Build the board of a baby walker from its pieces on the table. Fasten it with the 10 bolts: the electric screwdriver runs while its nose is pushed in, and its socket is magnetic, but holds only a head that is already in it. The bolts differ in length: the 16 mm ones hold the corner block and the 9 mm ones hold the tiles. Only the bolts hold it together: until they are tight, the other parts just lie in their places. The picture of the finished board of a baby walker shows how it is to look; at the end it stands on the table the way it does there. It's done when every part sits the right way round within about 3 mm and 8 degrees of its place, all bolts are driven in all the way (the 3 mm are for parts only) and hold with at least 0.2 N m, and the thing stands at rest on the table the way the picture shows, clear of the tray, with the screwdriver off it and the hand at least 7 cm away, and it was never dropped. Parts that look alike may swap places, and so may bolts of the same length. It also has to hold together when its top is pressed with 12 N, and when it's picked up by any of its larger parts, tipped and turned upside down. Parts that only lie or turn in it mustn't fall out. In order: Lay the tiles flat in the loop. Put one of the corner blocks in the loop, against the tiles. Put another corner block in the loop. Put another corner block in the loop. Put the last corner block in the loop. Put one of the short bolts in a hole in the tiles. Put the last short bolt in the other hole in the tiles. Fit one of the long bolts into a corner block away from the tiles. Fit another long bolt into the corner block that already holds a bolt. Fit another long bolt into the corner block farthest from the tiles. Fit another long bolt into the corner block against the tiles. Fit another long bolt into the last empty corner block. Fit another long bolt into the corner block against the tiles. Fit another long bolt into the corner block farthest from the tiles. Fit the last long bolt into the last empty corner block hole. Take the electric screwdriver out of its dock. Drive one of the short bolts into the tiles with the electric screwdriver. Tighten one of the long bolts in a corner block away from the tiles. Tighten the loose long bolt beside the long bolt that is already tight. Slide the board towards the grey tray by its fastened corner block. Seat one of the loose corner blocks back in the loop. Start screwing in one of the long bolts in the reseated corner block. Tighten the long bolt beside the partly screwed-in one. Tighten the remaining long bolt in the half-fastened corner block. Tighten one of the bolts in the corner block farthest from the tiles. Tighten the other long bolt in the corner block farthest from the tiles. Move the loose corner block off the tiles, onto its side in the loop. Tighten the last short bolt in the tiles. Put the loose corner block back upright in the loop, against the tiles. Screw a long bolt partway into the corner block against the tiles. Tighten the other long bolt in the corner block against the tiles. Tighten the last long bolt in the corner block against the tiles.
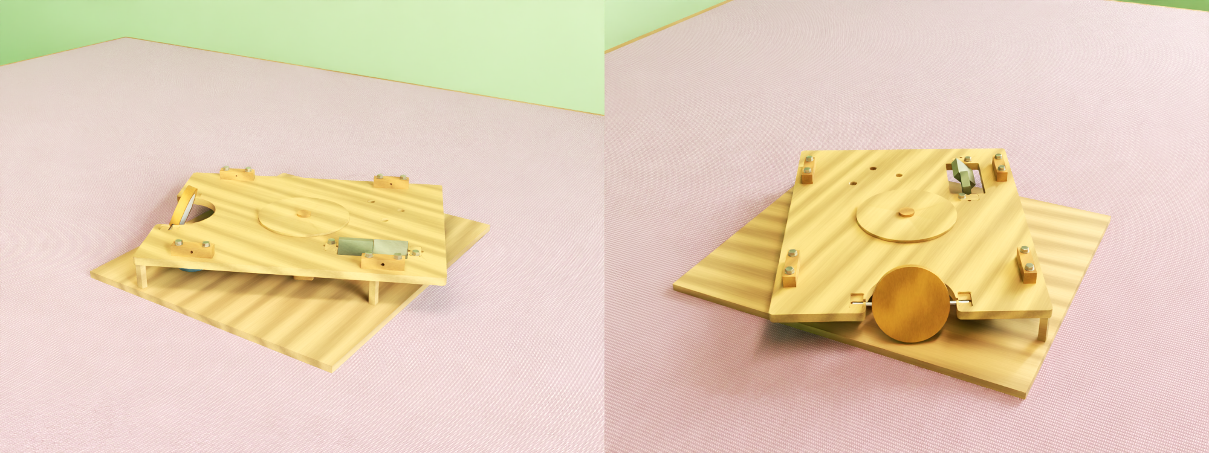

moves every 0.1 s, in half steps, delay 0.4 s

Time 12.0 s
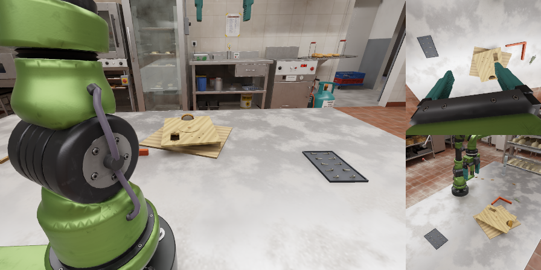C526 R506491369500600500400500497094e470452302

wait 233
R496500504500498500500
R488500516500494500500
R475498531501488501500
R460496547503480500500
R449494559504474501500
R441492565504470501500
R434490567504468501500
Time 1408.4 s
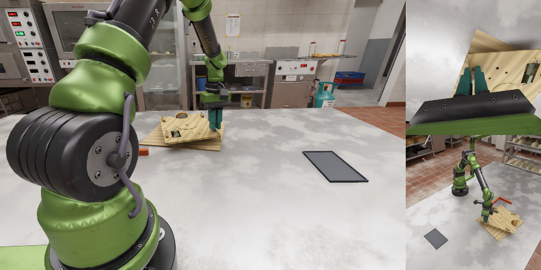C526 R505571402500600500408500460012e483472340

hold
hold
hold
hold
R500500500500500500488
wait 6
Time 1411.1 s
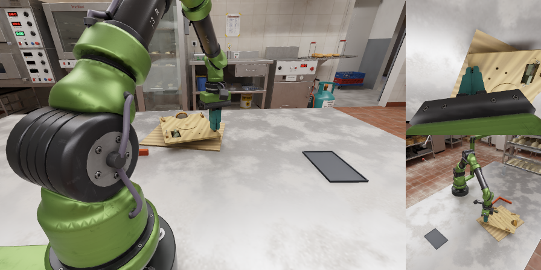C526 R505571402500600500408500461004e483472340

hold
hold
hold
hold
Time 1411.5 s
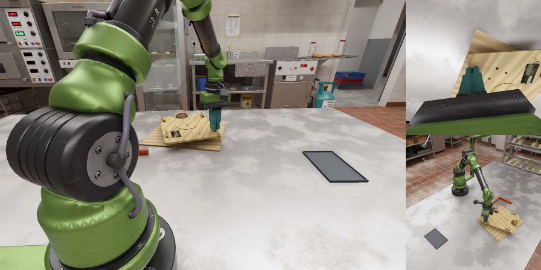C526 R505571402500600500408500461004e483472340

hold
hold
R500500500500502500500
R500500500500510500500
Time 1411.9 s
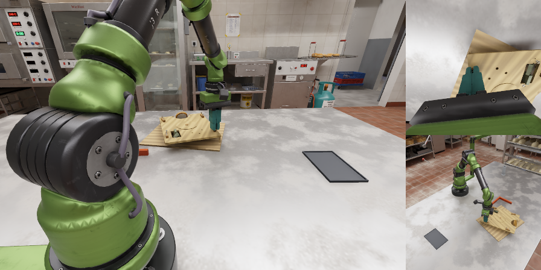C526 R505571402500600500408500461004e483472340

R500500500500518500500
R500500500500520500500
R500500500500520500500
R500500500500522500500
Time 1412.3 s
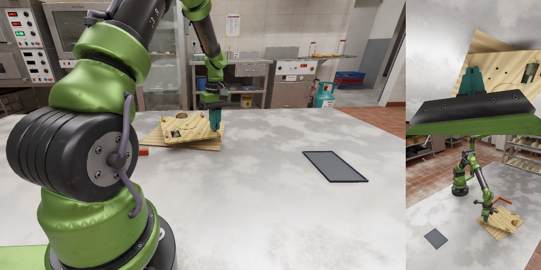C526 R505571402500600500408500462004e483472340

R500500500500522500500
R500500500500522500500
R500500500500522500500
R500500500500524500500
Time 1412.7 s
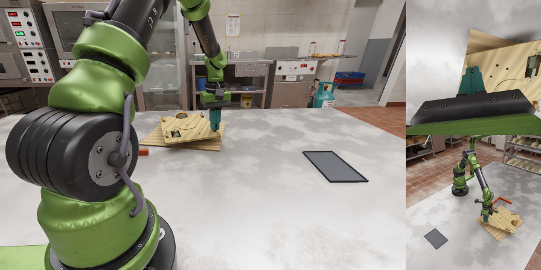C526 R505571402500600500403500476005e482472340

R500500500500524500500
R500500500500522500500
R500500500500522500500
R500500500500522500500
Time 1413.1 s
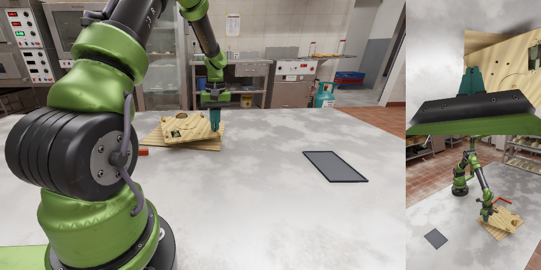C526 R505571402500600500400500492004e481472340

R500500500500522500500
R500500500500522500500
R500500500500522500500
R500500500500522500500
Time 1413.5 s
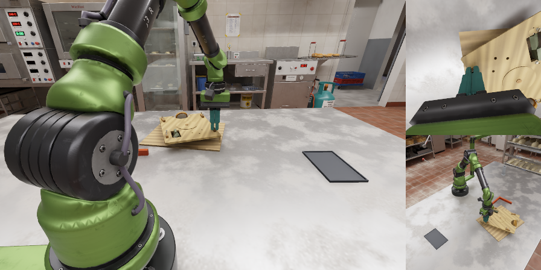C526 R505571402500600500400500509005e480472341

R500500500500522500500
R500500500500522500500
R500500500500522500500
R500500500500520500500
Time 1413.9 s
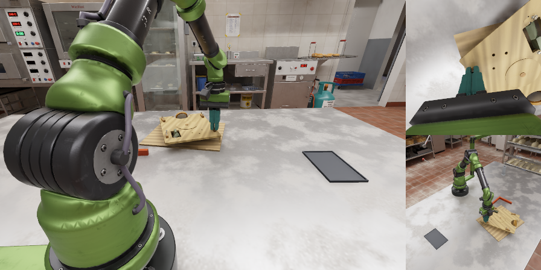C526 R505571402500600500403500525005e479472341

R500500500500512500500
hold
hold
hold
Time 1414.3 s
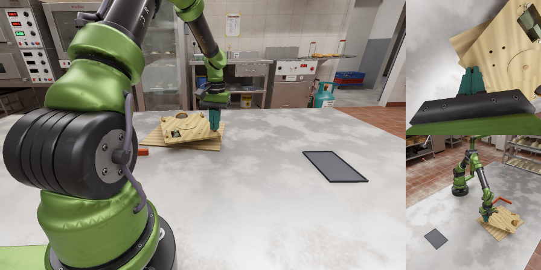C526 R505571402500600500408500540005e478472342

R500500500500500500514
R500500500500500500507
hold
hold
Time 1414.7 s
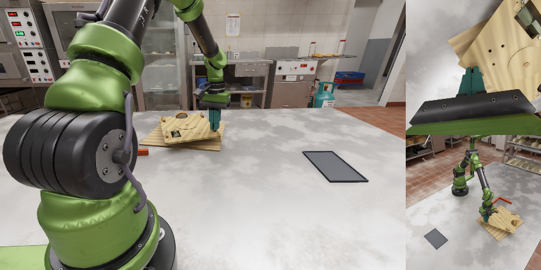C526 R505571402500600500410500543005e477472342

hold
hold
hold
hold
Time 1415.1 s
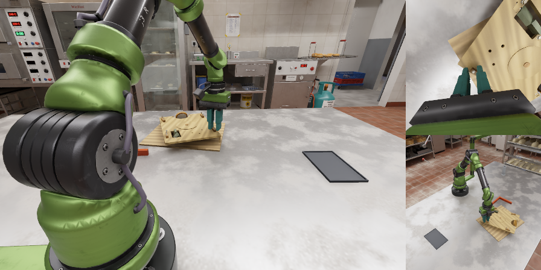C526 R505571402500600500410500543019e477472342

hold
hold
hold
hold
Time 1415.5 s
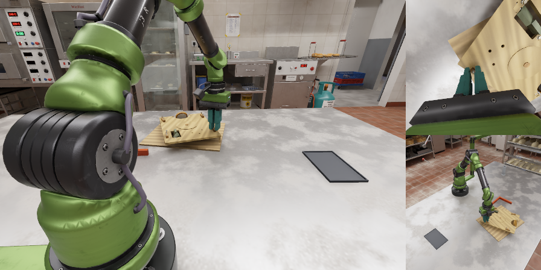C526 R505571402500600500410500543012e477472342

hold
hold
hold
hold
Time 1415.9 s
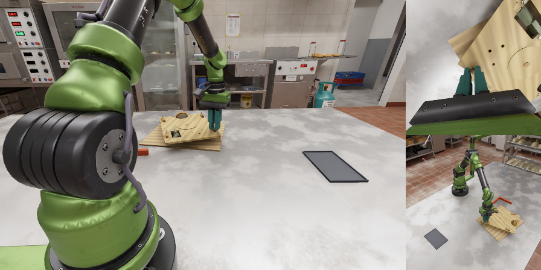C526 R505571402500600500410500543012e477472342

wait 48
R500500500500486500500
R501500501500460500500
R501500501500440500500
R500500500500434500500
R500500500500434500500
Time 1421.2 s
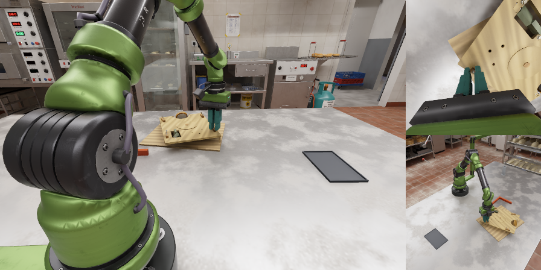C526 R505571402500600500410500543012e477472342

R500500500499434499500
R499500499499434499500
R499500499500436500500
R500500500500436500500
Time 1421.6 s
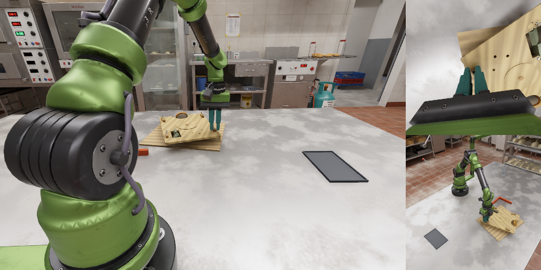C526 R505571402500600500400500507012e480472341

R500500500500434500500
R500500500500448500500
hold
R500500500500494500500
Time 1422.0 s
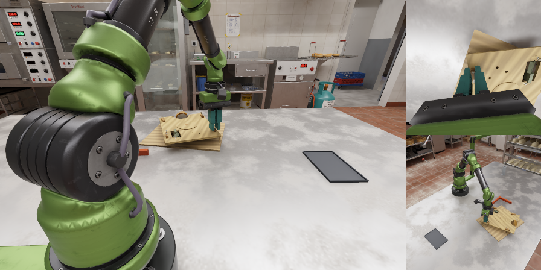C526 R505571402500600500408500460012e483472340

hold
hold
hold
R500500500500506500500
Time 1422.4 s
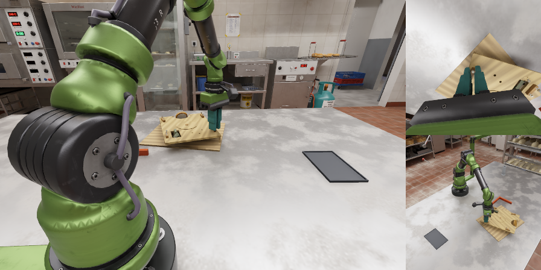C526 R505571402500600500428500431012e485472339

R500500500500512500500
R499500501500514500500
R500500500500516500500
R500500500500516500500
R500500500500516500500
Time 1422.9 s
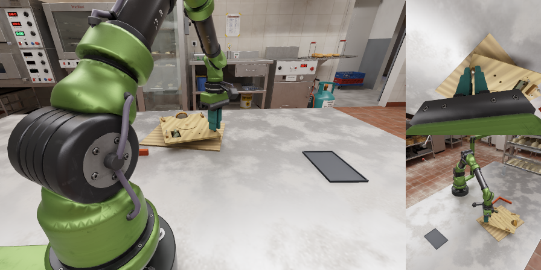C526 R505571402500600500427500431012e485472339

R501500501500512500500
hold
R500500500
hold
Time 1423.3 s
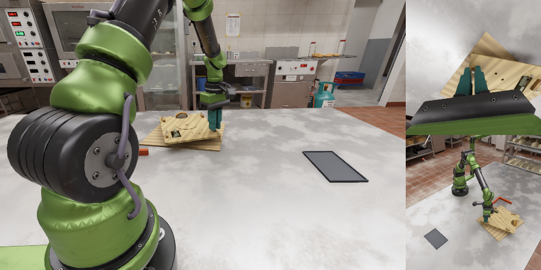C526 R505571402500600500420500440012e484472339

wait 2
R500500500500506500500
R500500500500512500500
R500500500500516500500
R500500500500516500500
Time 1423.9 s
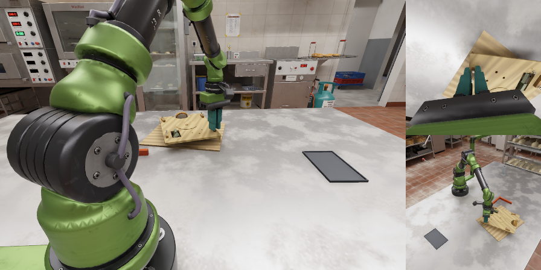C526 R505571402500600500417500444012e484472339

R500500500500516500500
R501498501500514500500
R501498501500510500500
R500500500
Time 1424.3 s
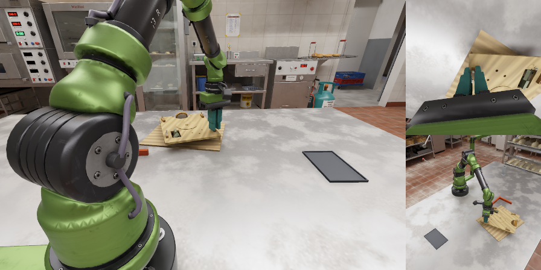C526 R505571402500600500412500452012e484472340

hold
hold
hold
hold
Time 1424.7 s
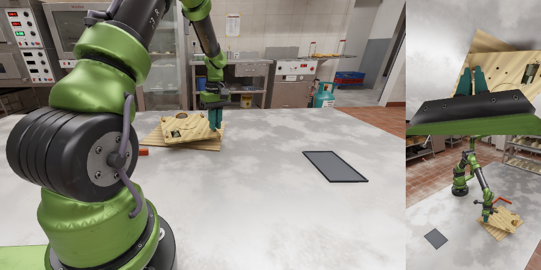C526 R505570403500600500408500460012e483472340

R500500500500506500500
R500500500500514500500
R500500500500516500500
R500500500500516500500
R500500500500516500500
R499500499500514500500
hold
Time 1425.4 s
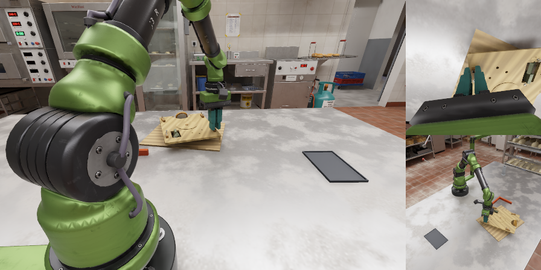C526 R505571402500600500407500464012e483472340

R500500500
hold
R500500500
hold
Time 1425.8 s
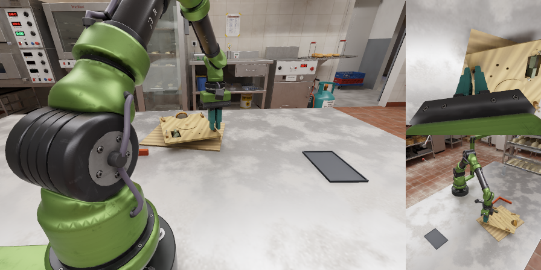C526 R505571402500600500403500475012e482472340

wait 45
R500500500500486500500
R500500500500468500500
R500500500500456500500
R501500499500454500500
R500500500500454500500
R500500500500454500500
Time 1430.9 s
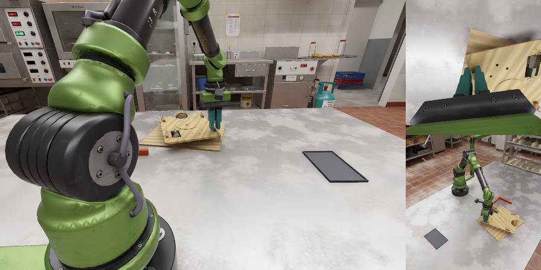C526 R505571402500600500404500472012e482472340

R500500500500466500500
hold
hold
hold
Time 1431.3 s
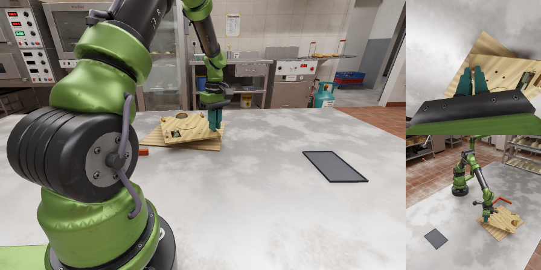C526 R505571402500600500418500442012e484472339

hold
hold
hold
hold
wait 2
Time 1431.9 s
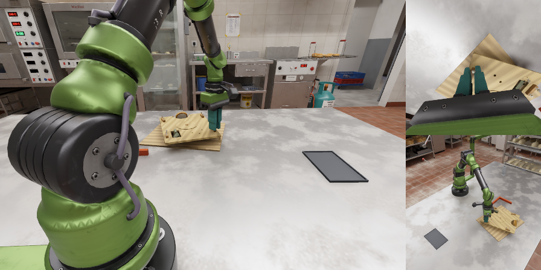C526 R505571402500600500428500431012e485472339

hold
hold
hold
R500500500500500500488
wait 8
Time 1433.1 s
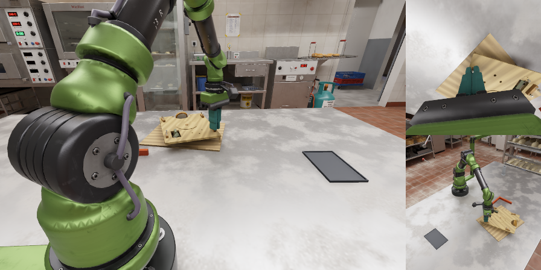C526 R505571402500600500428500431005e485472339

hold
hold
hold
hold
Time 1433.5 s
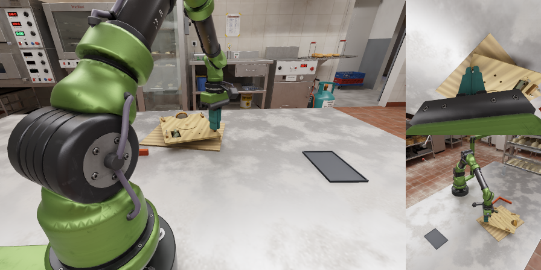C526 R505571402500600500428500431005e485472339

R500500500500506500500
R499500501500512500500
R497500500500514500500
R497500500500512500500
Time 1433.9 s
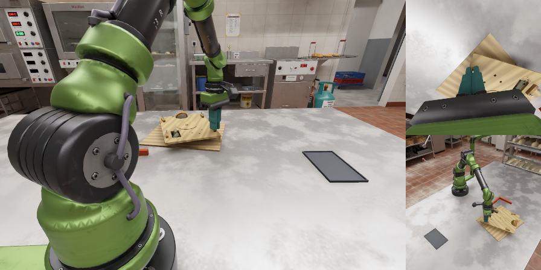C526 R505571402500600500428500431005e485472339

R499500499500508500500
hold
hold
hold
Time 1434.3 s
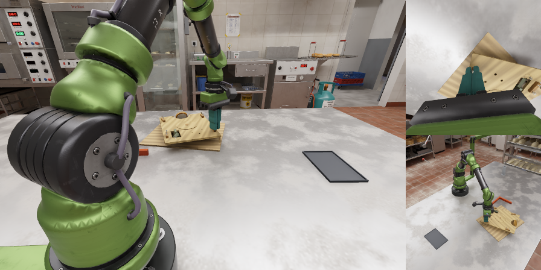C526 R505571402500600500423500436005e485472339

hold
hold
R500500500499504501500
R499500501499508501500
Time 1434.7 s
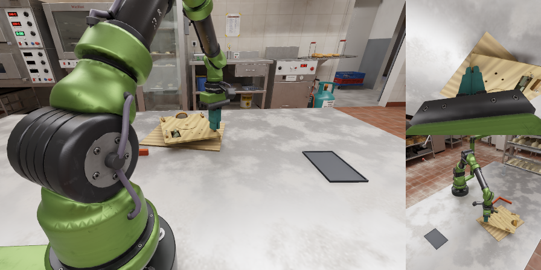C526 R505571402501600500421501439005e484472339

R499500501500510500500
R499500501501510499500
R500500500500510500500
R500500500500508500500
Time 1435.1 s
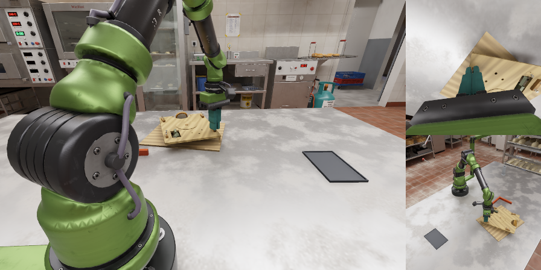C526 R505571402500600500420500439005e484472339

hold
hold
hold
hold
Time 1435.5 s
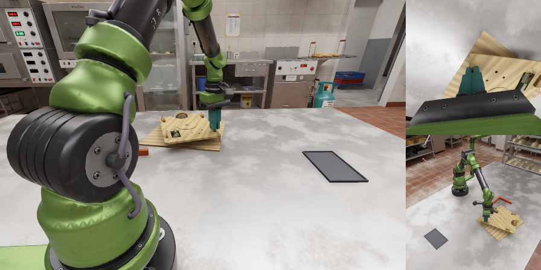C526 R505571402500600500416500446005e484472339

hold
R500500500500502500500
R499500501500506500500
R499500501500508500500
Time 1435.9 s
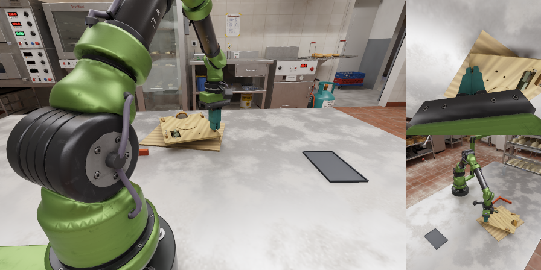C526 R505571402500600500415500447005e484472339

R500500500500508500500
R500500500500510500500
R500500500500510500500
R500500500500508500500
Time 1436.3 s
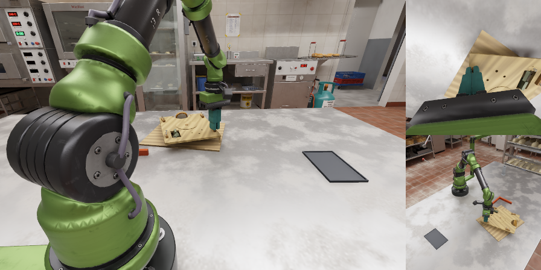C526 R505571402500600500414500449005e484472339

hold
hold
hold
hold
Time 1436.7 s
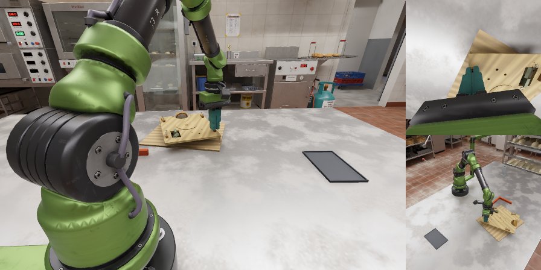C526 R505571402500600500411500455005e483472340

hold
R500500500500502500500
R500500500500506500500
R500500500500508500500
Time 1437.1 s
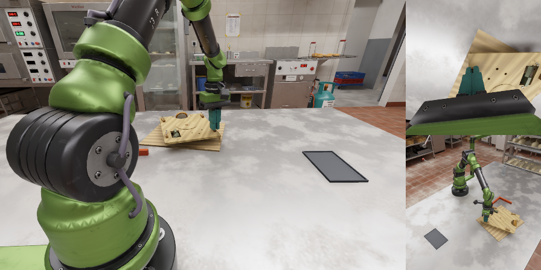C526 R505571402500600500410500457005e483472340

R500500500500508500500
R500500500500510500500
R500500500500510500500
R500500500500506500500
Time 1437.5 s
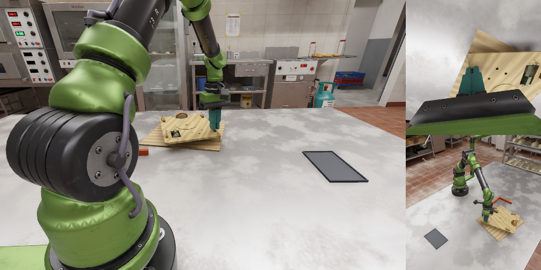C526 R505571402500600500409500458004e483472340

hold
hold
hold
hold
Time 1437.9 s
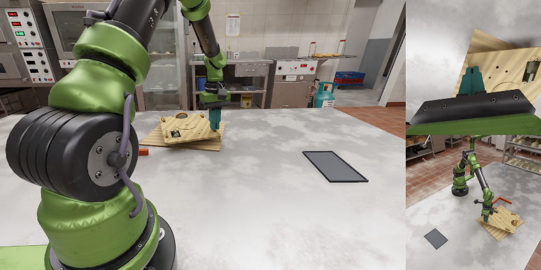C526 R505571402500600500406500465004e482472340

hold
R500500500500504500500
R500500500500508500500
R500500500500508500500
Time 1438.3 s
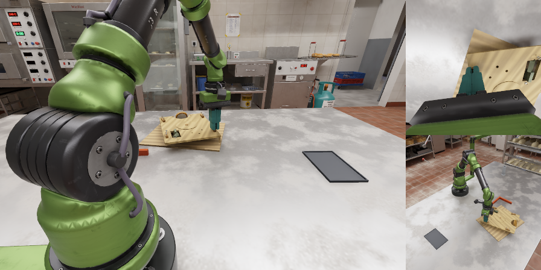C526 R505571402500600500406500466004e482472340

R500500500500508500500
R500500500500508500500
R500500500500508500500
R500500500500506500500
